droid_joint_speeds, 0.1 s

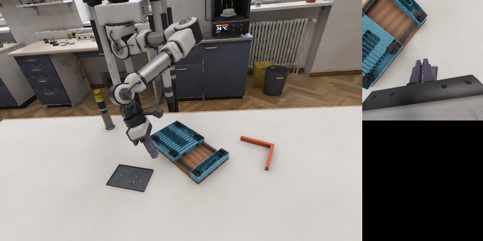R joints -68 102 103 112 106 78 -146, 730 185 107, 20 32 -92, 96 11 25, 6. Torso joints 624. Base. Camera 1190 343 573, -81 -9 -58, -6 99 -8

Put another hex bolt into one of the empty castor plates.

[-0.29, -0.23, -0.19, -0.59, -0.59, -0.10, 0.37, 1.00, 0.000, 0.000, 0.000, 0.00]
